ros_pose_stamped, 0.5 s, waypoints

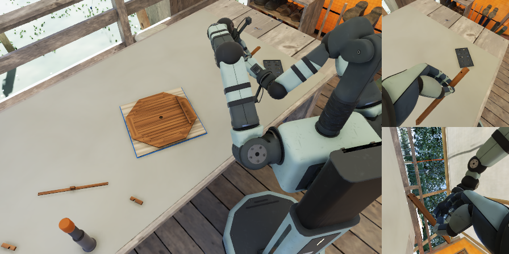R 509 85 232, 86 -5 -51, 44 58 69, 17, tips 14 19 91, 14 60 91, 6 37 62, -8 34 55. L 573 44 231, -44 -63 -64, -83 2 55, 4, tips 12 -31 105, 18 -48 105, 4 -47 105, -10 -46 103. Base. Camera -352 469 994, 61 -10 -79, -20 -98 -4
right_pose: {position: {x: 0.5091, y: 0.0853, z: 0.2324}, orientation: {x: 0.407, y: 0.767, z: 0.208, w: 0.451}}
right_gripper: {position: 0.0170}
right_thumb: {thumb_x: 0.0139, thumb_y: 0.0187, thumb_z: 0.0907}
right_index: {index_x: 0.0143, index_y: 0.0599, index_z: 0.0913}
right_middle: {middle_x: 0.0056, middle_y: 0.0367, middle_z: 0.0624}
right_ring: {ring_x: -0.0084, ring_y: 0.0338, ring_z: 0.0553}
left_pose: {position: {x: 0.5730, y: 0.0441, z: 0.2306}, orientation: {x: 0.700, y: -0.576, z: 0.035, w: 0.422}}
left_gripper: {position: 0.0036}
left_thumb: {thumb_x: 0.0125, thumb_y: -0.0310, thumb_z: 0.1049}
left_index: {index_x: 0.0179, index_y: -0.0475, index_z: 0.1050}
left_middle: {middle_x: 0.0035, middle_y: -0.0470, middle_z: 0.1048}
left_ring: {ring_x: -0.0105, ring_y: -0.0464, ring_z: 0.1029}
base: {forward: 0.0000, left: 0.0000, turn_left: 0.000}

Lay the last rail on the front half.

right_pose: {position: {x: 0.5091, y: 0.0838, z: 0.2328}, orientation: {x: 0.408, y: 0.767, z: 0.208, w: 0.450}}
right_gripper: {position: 0.0174}
right_thumb: {thumb_x: 0.0137, thumb_y: 0.0185, thumb_z: 0.0907}
right_index: {index_x: 0.0144, index_y: 0.0599, index_z: 0.0913}
right_middle: {middle_x: 0.0056, middle_y: 0.0370, middle_z: 0.0618}
right_ring: {ring_x: -0.0084, ring_y: 0.0333, ring_z: 0.0557}
left_pose: {position: {x: 0.5729, y: 0.0425, z: 0.2310}, orientation: {x: 0.700, y: -0.576, z: 0.034, w: 0.422}}
left_gripper: {position: 0.0000}
left_thumb: {thumb_x: 0.0132, thumb_y: -0.0384, thumb_z: 0.1026}
left_index: {index_x: 0.0176, index_y: -0.0437, index_z: 0.1036}
left_middle: {middle_x: 0.0040, middle_y: -0.0442, middle_z: 0.1030}
left_ring: {ring_x: -0.0103, ring_y: -0.0455, ring_z: 0.1026}
base: {forward: -0.0328, left: 0.0447, turn_left: -0.043}
